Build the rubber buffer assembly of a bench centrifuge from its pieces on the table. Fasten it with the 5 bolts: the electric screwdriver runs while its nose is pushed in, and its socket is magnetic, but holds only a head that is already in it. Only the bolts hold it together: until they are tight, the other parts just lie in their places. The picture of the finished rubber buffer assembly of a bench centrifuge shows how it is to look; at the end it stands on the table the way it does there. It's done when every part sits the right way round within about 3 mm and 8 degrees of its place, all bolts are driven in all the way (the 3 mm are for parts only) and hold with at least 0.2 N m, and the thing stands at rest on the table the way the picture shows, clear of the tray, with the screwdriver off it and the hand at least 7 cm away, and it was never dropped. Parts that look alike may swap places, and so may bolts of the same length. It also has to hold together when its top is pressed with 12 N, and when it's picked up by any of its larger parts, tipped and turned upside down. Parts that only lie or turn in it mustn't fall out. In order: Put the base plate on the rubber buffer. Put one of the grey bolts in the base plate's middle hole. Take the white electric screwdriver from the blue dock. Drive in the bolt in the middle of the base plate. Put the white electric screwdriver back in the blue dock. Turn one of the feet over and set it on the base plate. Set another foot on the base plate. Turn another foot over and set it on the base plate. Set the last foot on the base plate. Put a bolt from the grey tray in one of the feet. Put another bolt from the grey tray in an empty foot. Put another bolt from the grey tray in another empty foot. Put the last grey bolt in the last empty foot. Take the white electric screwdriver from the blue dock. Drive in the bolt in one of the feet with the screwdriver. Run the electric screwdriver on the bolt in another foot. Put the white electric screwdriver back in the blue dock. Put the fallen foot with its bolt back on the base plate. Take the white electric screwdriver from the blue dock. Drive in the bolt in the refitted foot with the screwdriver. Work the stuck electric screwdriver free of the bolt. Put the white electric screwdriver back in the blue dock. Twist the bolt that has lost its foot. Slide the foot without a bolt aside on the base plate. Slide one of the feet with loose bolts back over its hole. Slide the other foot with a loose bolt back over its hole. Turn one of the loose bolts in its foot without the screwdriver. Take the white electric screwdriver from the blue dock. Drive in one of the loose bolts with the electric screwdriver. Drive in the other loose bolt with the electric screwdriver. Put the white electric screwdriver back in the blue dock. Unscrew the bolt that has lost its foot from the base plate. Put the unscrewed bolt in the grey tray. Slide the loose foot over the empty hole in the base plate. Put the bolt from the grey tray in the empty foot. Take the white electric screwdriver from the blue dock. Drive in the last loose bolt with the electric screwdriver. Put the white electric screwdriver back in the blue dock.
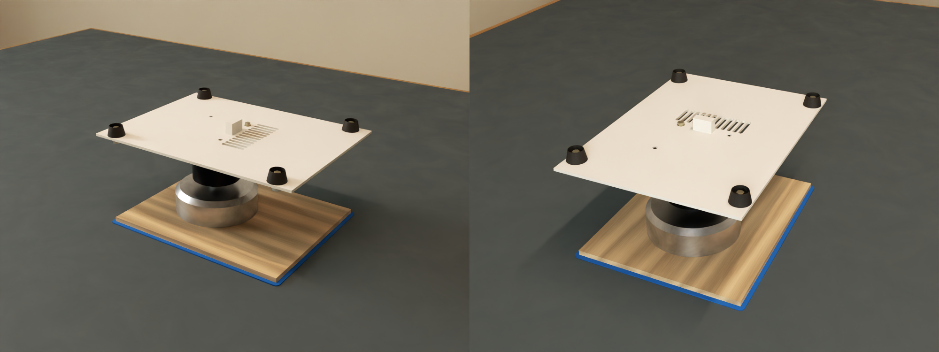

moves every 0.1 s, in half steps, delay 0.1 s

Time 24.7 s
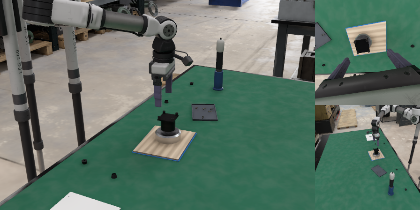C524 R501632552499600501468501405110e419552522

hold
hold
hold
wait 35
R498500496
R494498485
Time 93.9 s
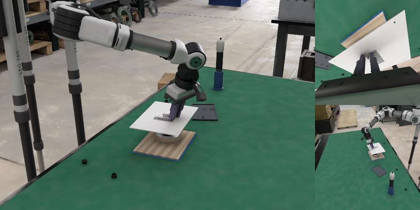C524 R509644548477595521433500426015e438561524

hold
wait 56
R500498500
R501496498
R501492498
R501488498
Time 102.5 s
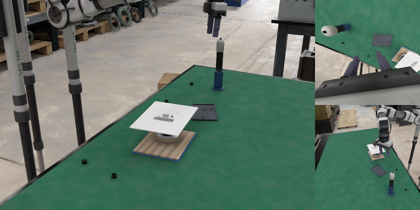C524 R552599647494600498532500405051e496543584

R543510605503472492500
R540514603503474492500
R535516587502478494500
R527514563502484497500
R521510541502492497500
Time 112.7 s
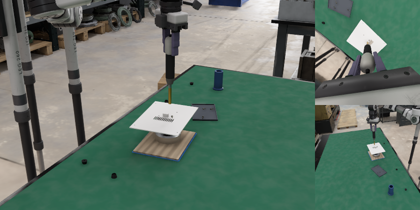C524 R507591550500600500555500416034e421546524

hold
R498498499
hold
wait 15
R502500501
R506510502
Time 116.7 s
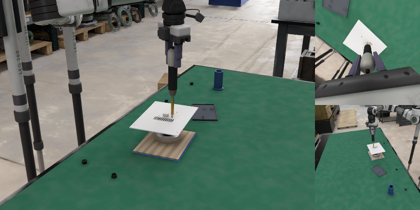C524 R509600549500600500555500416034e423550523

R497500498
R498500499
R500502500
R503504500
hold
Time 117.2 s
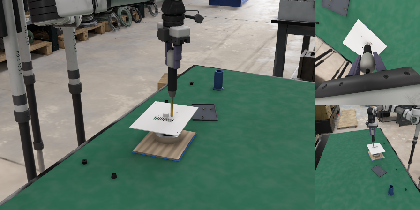C524 R509601549500600500555500416034e422550523

hold
R500498500
hold
R500502500
R500504500
R500506500
R500508500
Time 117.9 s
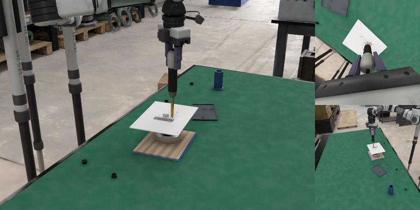C524 R509602549500600500555500416034e423551523

hold
R501506498
hold
R500506497
hold
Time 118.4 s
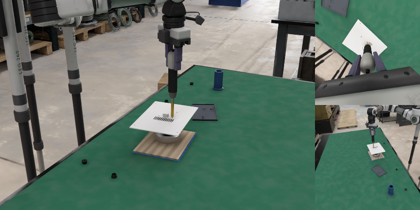C524 R509602549500600501555501416034e423551523

hold
R500506500
R501508498
hold
R498508499
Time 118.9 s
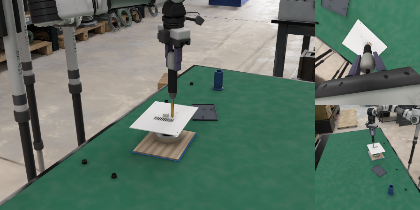C524 R509603549500600501555501416034e423551523

hold
hold
hold
R501506498
hold
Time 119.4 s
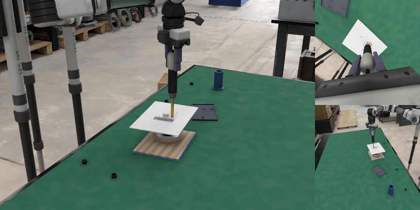C524 R509603549500600501555501416034e422551523

hold
hold
R498508499
R500508500
R500508500
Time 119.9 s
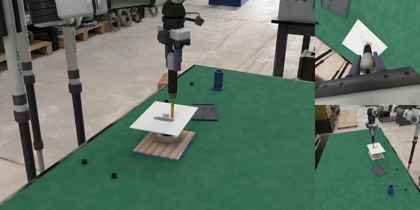C524 R509603549500600501555501416034e422551523

R500508500
R500510500
hold
hold
R501508498
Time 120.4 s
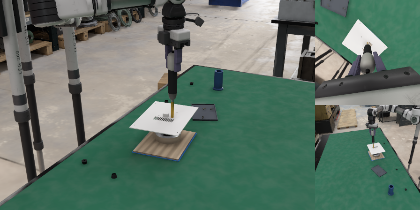C524 R509603549500600500555500416034e423552523

R500510497
hold
hold
hold
R501510498
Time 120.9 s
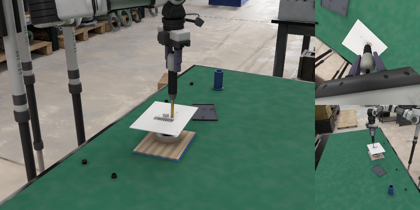C524 R509604549500600501555501416034e422552523

hold
hold
hold
hold
hold
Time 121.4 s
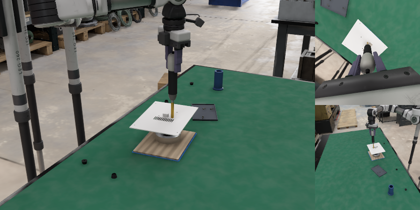C524 R509604549500600501556501417034e423552523

hold
hold
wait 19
R500506497
R500504497
R500498497
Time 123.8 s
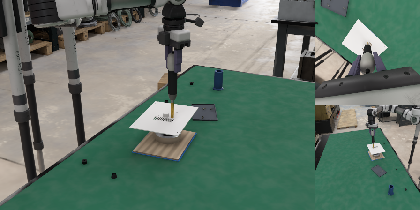C524 R509604549500600501555501416034e422552523

R500494500
R504484508
R508474519
R517460540
R526458562
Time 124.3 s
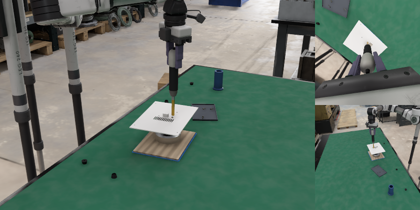C524 R511599552500600500555500416034e425549524

R534460584
R540462596
R543468605
R546476608
R548480612
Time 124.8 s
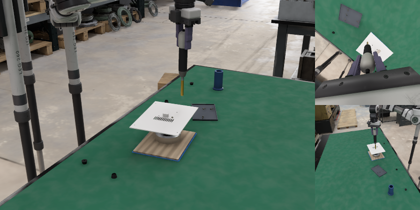C524 R520591576500600500555500416034e443542530

R548480612
R550482613
R551486611
R550490610
R544492608
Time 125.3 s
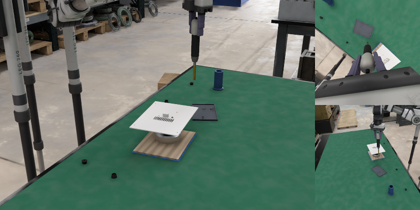C524 R533587604499600500555500416034e466537544

R544494611
R549496615
R551502611
R549506607
R549510605
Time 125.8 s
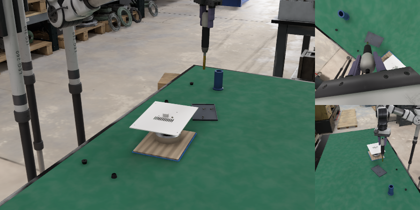C524 R545588632499600500555500416034e484536565

R552510604
R552512604
R550514606
R549520605
R546530602
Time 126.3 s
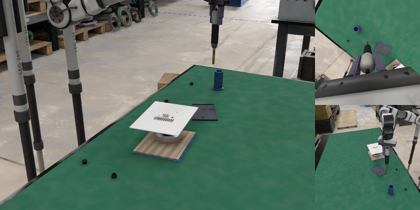C524 R557591658499600500555501416034e497541591

R541536589
R533536573
R523528550
R514520531
R506510515
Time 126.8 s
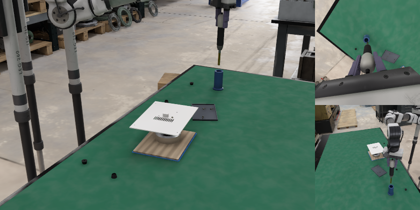C524 R564599675499600500555500416034e501547610

hold
hold
hold
hold
R500498500
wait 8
R500504500
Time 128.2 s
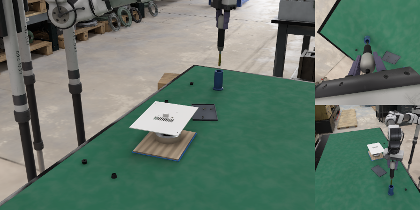C524 R564600676500600500555500416034e502548611

R500518500
R500540500
R503564502
R503582502
R502590501
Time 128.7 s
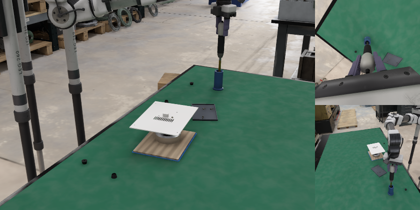C524 R565612676500600500555500416034e503554611

R498580499
R497560498
R496536499
R500516500500500500526
R501508498
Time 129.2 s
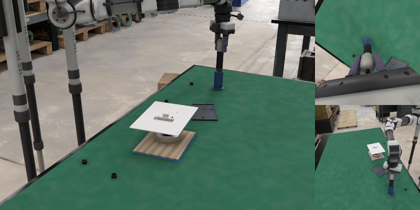C524 R564626676499600500555501416034e504560610

hold
hold
hold
hold
R500500500
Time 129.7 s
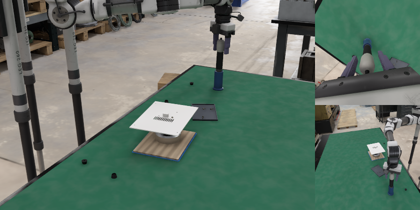C524 R565626676499600500555500416060e504560610

hold
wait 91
R500494500
R499486502
R499470502
R497452500
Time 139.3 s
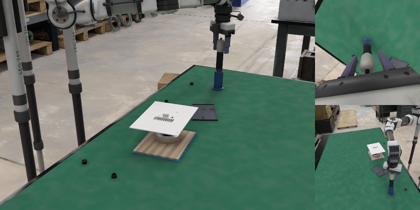C524 R565625676499600500555500416060e504559610

R496432499
R494418501
R488418506499496502500
R479430512498490503500
R461454518495482506500
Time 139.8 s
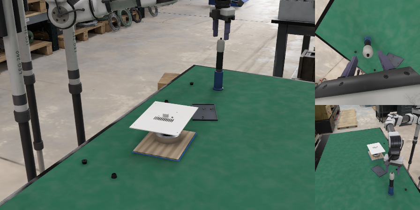C524 R563607677499600500556500417060e502550610

R447488527493472510500
R436524532490462513492
R434564531486454515500
R438590526482450514500
R444604525480448513500
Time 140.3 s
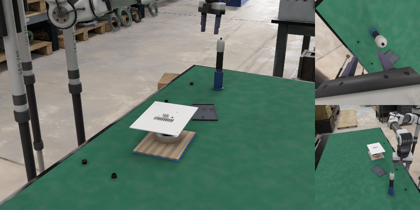C524 R549611683492599490578500438052e503553616

R452610524482448511493
R458616523480446510500
R466618519480448507500
R474618511479450504500
R483610502482456504495
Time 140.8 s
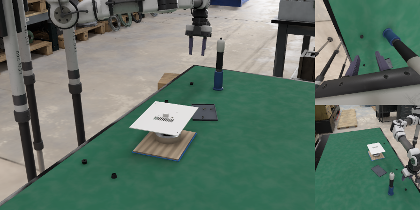C524 R538639689493595469598500478045e502567629

R489596502485462504500
R495576504489472502500
R496554505494482498500
R498532503497490498500
R499514502
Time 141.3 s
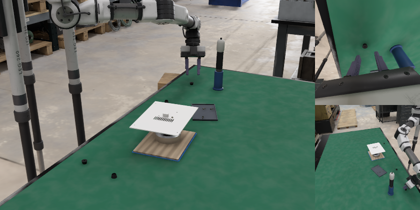C524 R536659689501591458600501504040e500576636

R500504500
hold
hold
hold
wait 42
R500502500493500500500
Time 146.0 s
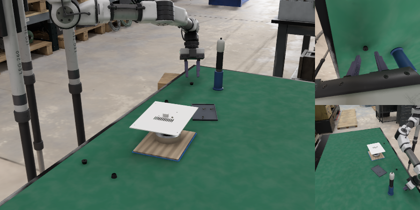C524 R535660689502591458600500505040e500576636

R497506500486500499488
R496516502473500499500
R496524502466500499500
R495526504464500498500
R496524502471498498500
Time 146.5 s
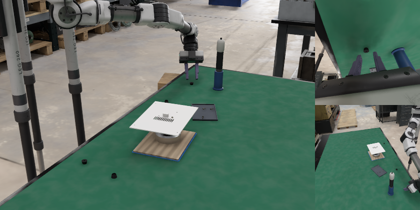C524 R535665690502579439600501504028e493583652

R497520500481498498500
R499514502
R500508500498500499500
hold
hold
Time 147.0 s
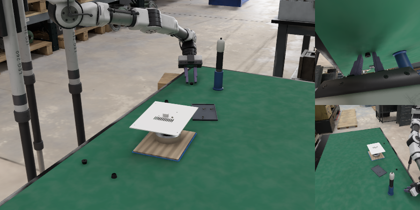C524 R534668690503574433600501505028e488588659

R500500500500500500472
hold
hold
hold
hold
hold
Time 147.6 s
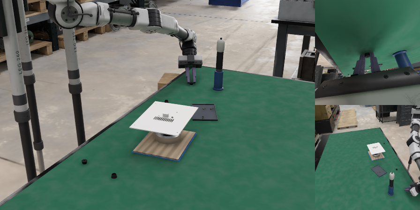C524 R534668690503574433600501505016e488588659

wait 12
R500500500502500501500
R499500502507500500500
R499498502514500501500
R499496502529500502500
R498500499542500504500
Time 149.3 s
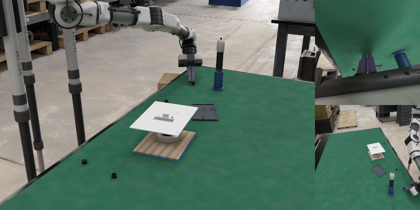C524 R534667690503580440600501506000e493584652

R501496498556500502500
R500500500498500499500
hold
hold
hold
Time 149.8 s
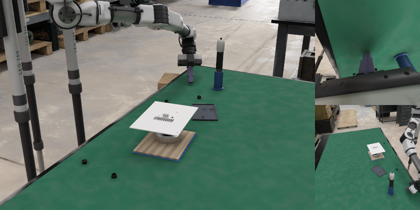C524 R534667690503584446600500506000e496582647

hold
hold
hold
hold
hold
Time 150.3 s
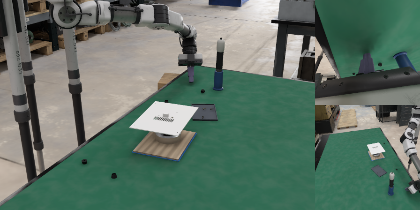C524 R534667690503584446600500506000e496582647

hold
hold
hold
hold
hold
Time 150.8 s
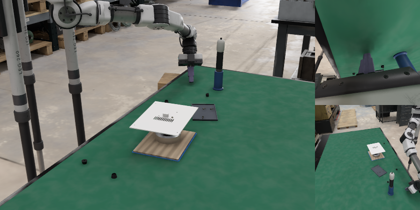C524 R534667690503584446600500506000e496582647

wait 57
R500498500499500502500
R498496499
R498492499
R500488500502500501500
R505478494502496501500
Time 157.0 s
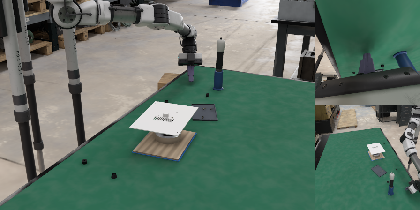C524 R534666690502584446600501506000e496581646

R506472485502490501514
R514468468503476500510
R520470450504460501520
R531470429506442502500
R535472414509426504522
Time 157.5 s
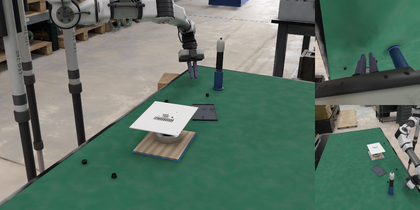C524 R538658681516586451595501532012e502571631

R539484402508418506500
R538500396508416506513
R534512405507426508500
R528516423505440506500
R521516448504458505500
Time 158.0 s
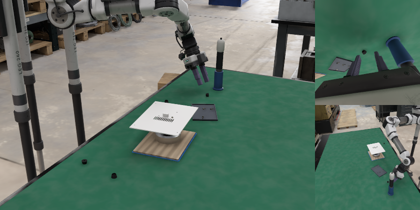C524 R547658657536590475556501583040e503559598

R515516464502474504500
R509510482502488501500
R503504492500496500500
hold
hold
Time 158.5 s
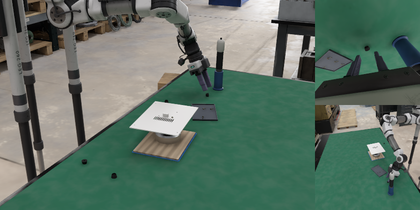C524 R549660653538591480545501589040e501559592

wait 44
R500502500498498499500
R499504502498494496500
R499506502498488493500
R498508503498484493500
R499510502496484492500
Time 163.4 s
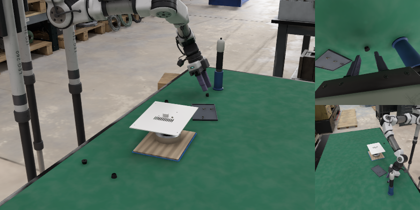C524 R549661653541589481540501592040e502559592

R498510503496484492500
R496510502498488493500
hold
R500502500
hold
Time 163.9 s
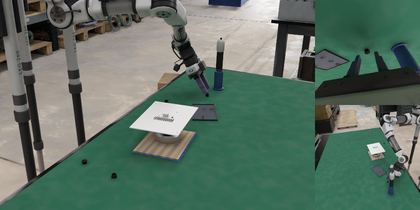C524 R548663653548586483531501595040e502559592

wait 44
R500502500
R500506500500500500493
R501512498
R503518500500500500487
R503520500500502500500
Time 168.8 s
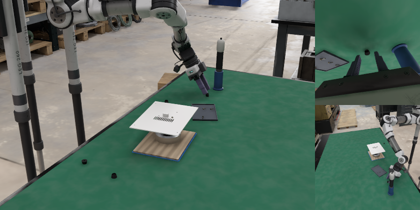C524 R549665653547586483531501595034e502560593

R500522500
R500516500
R500510500
hold
hold
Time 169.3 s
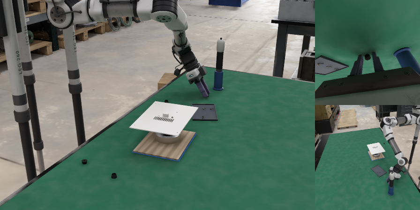C524 R549669653547586483532501595027e502563593

R500500500500500500473
hold
hold
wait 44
R500496500
R500492500
